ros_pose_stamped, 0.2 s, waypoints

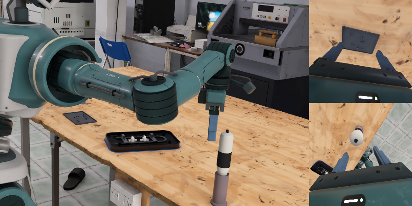R 349 -461 214, 1 0 -100, -77 -64 -1, 74. L 425 341 93, 0 0 -100, 16 99 0, 100. Base. Camera -485 -1133 592, 65 71 -28, 75 -66 6
right_pose: {position: {x: 0.3491, y: -0.4608, z: 0.2139}, orientation: {x: -0.905, y: 0.425, z: -0.005, w: 0.002}}
right_gripper: {position: 0.0744}
left_pose: {position: {x: 0.4251, y: 0.3409, z: 0.0929}, orientation: {x: 0.078, y: 0.997, z: 0.000, w: 0.001}}
left_gripper: {position: 0.0999}
base: {forward: 0.0000, left: 0.0000, turn_left: 0.000}

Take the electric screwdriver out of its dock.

right_pose: {position: {x: 0.3491, y: -0.4607, z: 0.2140}, orientation: {x: -0.905, y: 0.424, z: -0.005, w: 0.002}}
left_pose: {position: {x: 0.4250, y: 0.3407, z: 0.0928}, orientation: {x: 0.079, y: 0.997, z: 0.000, w: 0.001}}
base: {forward: 0.0000, left: -0.0002, turn_left: 0.000}
